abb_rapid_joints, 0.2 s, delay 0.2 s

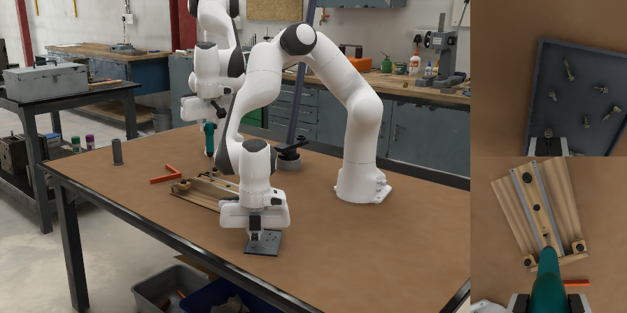R joints 45 -7 -2 138 0 48 -32, 409 -36 258, 0 1 -100, 97 -26 0, 35. L joints 54 42 -44 128 58 33 8, 571 327 27, 0 0 -100, -69 73 0, 2. Camera 1456 1134 686, -67 -67 -33, -70 71 -1
T_ROB_R: MoveAbsJ [44.6,-6.7,-1.9,138.3,0.1,48.2,-32.4], vmax, fine, tool0;
T_ROB_R: g_MoveTo 34.6;
T_ROB_L: MoveAbsJ [53.6,41.6,-44.1,128.3,57.7,32.8,7.9], vmax, fine, tool0;
T_ROB_L: g_MoveTo 1.8;

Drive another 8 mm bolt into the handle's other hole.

T_ROB_R: MoveAbsJ [44.6,-6.4,-1.8,138.8,-0.1,47.5,-32.2], vmax, fine, tool0;
T_ROB_R: g_MoveTo 0.2;
T_ROB_L: MoveAbsJ [61.1,34.3,-53.7,131.3,49.1,37.4,13.7], vmax, fine, tool0;
T_ROB_L: g_MoveTo 0.0;
